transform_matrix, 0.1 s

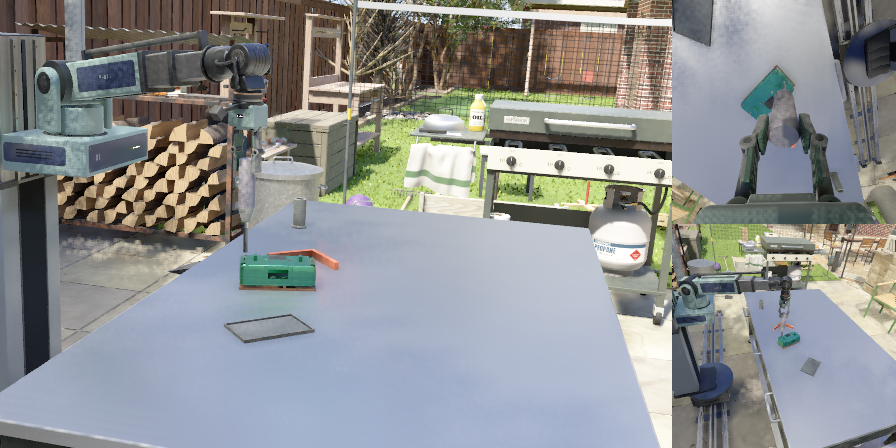R 596 -238 270, 1 0 -100, -92 39 -1, 37. Base. Camera 1143 -1906 555, -20 95 -23, 98 21 5
matrix: -0.387 -0.922 0.014 0.596 -0.922 0.387 0.003 -0.238 -0.008 -0.012 -1.000 0.270; gripper: 0.037
base: 0.000 0.000 0.000

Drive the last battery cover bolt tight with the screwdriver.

matrix: -0.386 -0.922 0.014 0.595 -0.922 0.386 0.003 -0.239 -0.008 -0.012 -1.000 0.271; gripper: 0.028
